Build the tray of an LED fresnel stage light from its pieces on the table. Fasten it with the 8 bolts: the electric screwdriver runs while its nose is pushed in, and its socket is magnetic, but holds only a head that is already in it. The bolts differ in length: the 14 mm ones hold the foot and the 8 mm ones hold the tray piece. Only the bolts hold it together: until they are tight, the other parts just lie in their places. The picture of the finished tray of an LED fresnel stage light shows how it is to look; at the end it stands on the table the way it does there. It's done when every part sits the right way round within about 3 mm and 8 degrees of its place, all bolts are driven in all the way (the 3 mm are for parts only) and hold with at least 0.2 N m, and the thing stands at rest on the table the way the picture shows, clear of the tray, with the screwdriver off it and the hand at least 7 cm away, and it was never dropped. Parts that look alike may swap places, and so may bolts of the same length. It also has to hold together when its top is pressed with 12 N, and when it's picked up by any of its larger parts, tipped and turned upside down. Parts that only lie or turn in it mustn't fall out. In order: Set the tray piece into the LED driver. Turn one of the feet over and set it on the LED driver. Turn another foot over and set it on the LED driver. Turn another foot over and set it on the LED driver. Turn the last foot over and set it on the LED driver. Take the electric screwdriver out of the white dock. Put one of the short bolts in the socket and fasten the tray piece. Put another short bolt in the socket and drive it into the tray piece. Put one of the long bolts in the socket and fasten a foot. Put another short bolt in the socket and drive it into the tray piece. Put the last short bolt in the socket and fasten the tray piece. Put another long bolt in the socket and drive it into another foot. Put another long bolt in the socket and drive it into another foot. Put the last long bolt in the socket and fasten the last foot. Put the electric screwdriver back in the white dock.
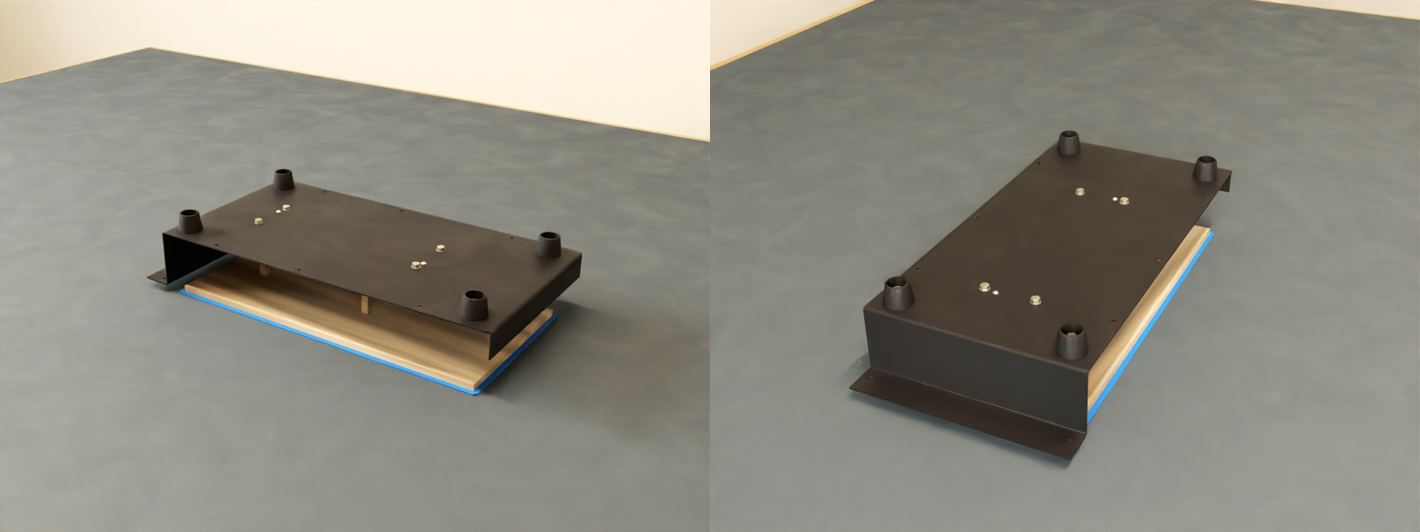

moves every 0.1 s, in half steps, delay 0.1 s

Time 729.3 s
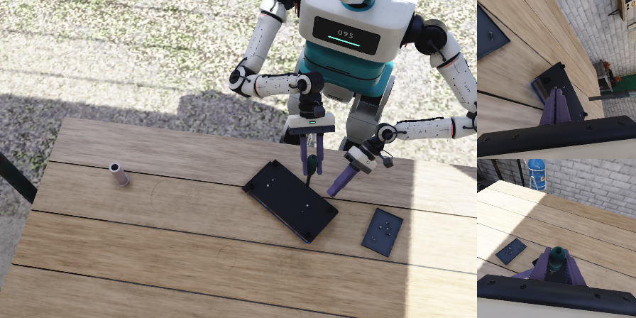C563 R543843411505569428400502495031e492842495 L560895417435548442443418496001e679849459

R516496496500508500500 L467496505427536470500
R510504497500506500500 L466496504426530468500
R506508499 L468494503425526466500
R504512500 L469492500428522469500
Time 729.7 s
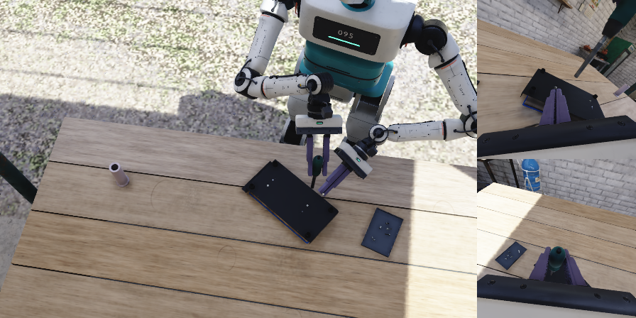C563 R545843410501569428400502501031e496841493 L553894418429531437432448552001e674854459

R504510500 L470490499434518471500
R504510498 L477490498445514476500e476506488
R504510498 L481492498460508482500
L490496498479504488500
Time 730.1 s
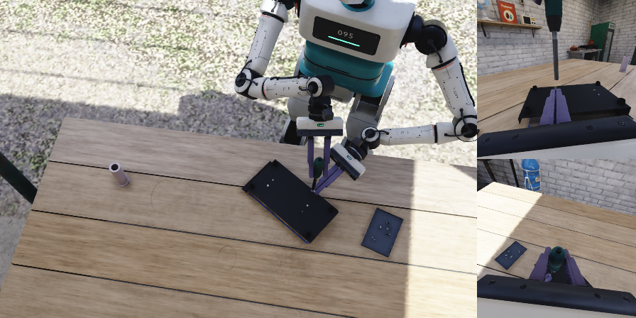C563 R546846409501569428400502501031e497843493 L548892417426516435434493574001e669857457

hold
hold
R500498500500502500500 L500500500
hold
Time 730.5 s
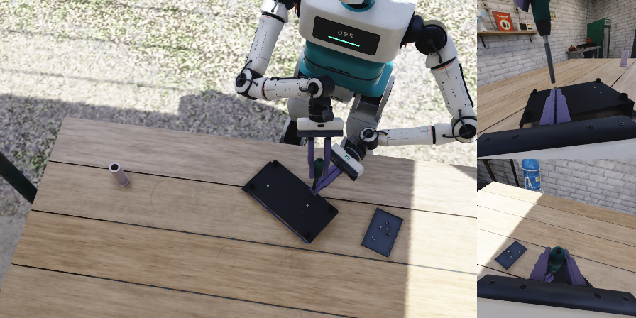C563 R547846409501569428400502501031e497843494 L547892417425515435434499575001e667857456

hold
R501500502
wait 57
R498500501
R497504504
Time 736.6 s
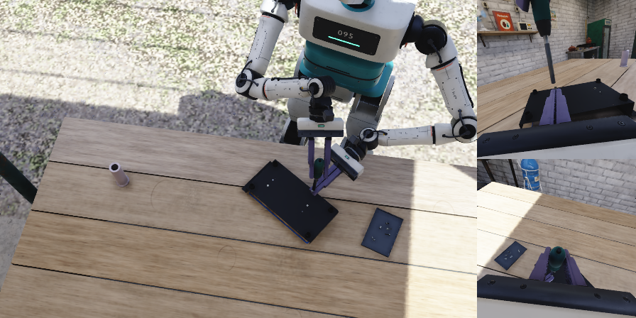C563 R546846409500569428400502502031e497843494 L547892417425515435434499575001e667857456

R497510504
R498512501 L500498500498500501500
R500510500
R500506500
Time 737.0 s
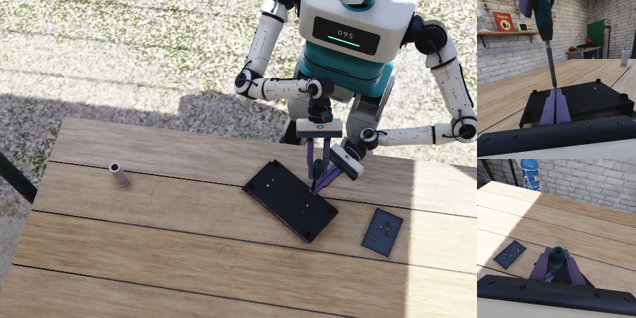C563 R546849410500569428400502502031e497845494 L547892417425515435434499575001e667857456

R500504500
hold
hold
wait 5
R501500502500496500500
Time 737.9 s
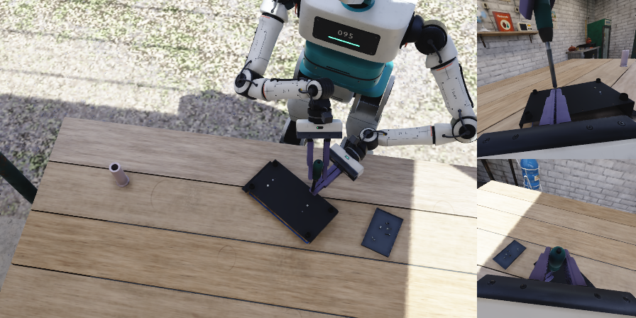C563 R546849410500569428400502502031e497845495 L547892417425515435434499575001e667857457

R504502503500482500500
R507502501500470500500
R507502501500464500500
R507500501500462500500
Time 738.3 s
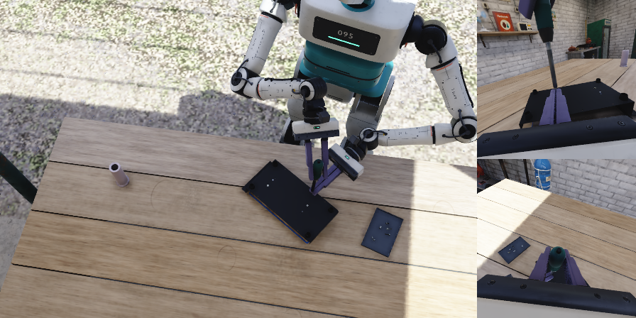C563 R547849410514569429402502482031e492846498 L547892417425515435434499575001e667857456

R508500503500464500500
R508500503500464500500
R508498503500464500500
R508498503500464500500
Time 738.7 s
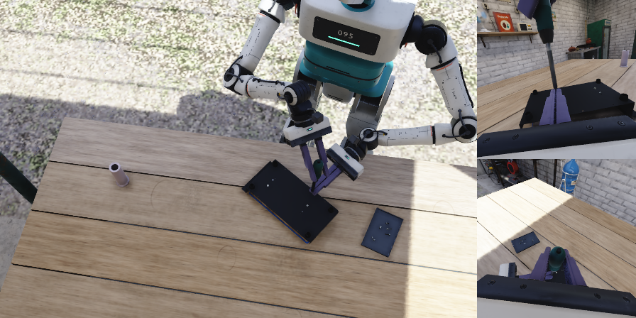C563 R549849411533569436410502456031e486846501 L547892417425515435434499575001e667857456

R507500505500464500500
R507500505500464500500
R507498505500464500500
R507498505500464500500
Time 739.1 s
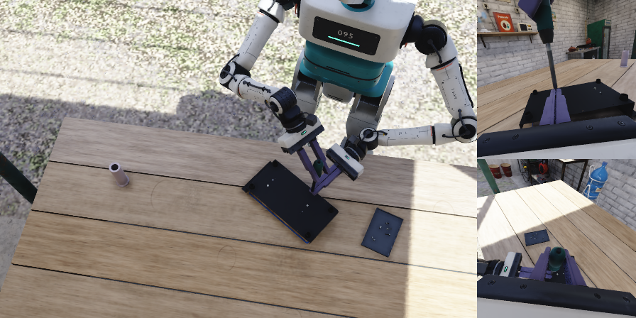C563 R551849412550569447426502433031e484844501 L547892417425515435434499575001e667857457

R505500506500464500500
R506502508500464500500
R506502508500464500500
R504502509500464500500
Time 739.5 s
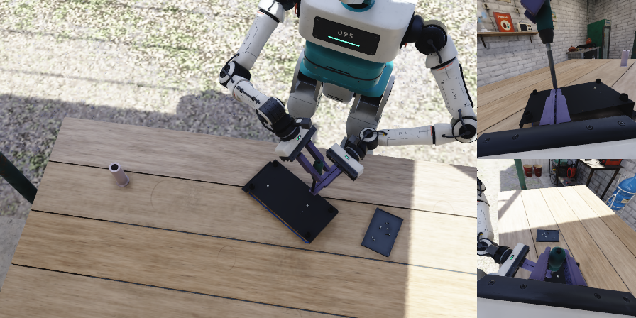C563 R552850414562569463447502415031e485841499 L547892417425515435434499575001e667857457

R504500507500464500500
R504500507500468500500
R503500505500482500500
R501500502500494500500
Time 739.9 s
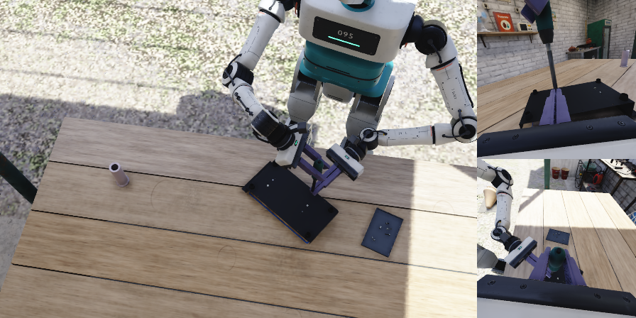C563 R553850415569569477467502406031e487838496 L547892417426515435434499575001e667857457

hold
hold
Re509510500
hold
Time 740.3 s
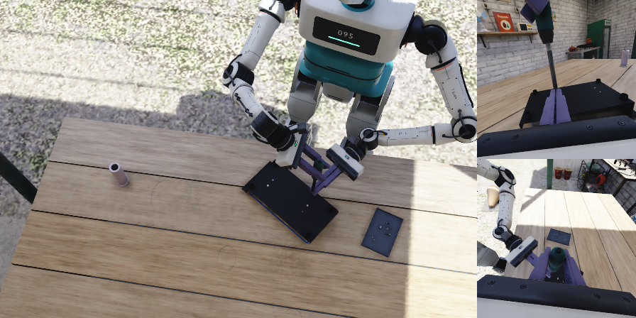C563 R553850415569569478468502405031e487837495 L547892417425515435434499575001e667857457

hold
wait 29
L500500500500500500514
L500500500500500500510
hold
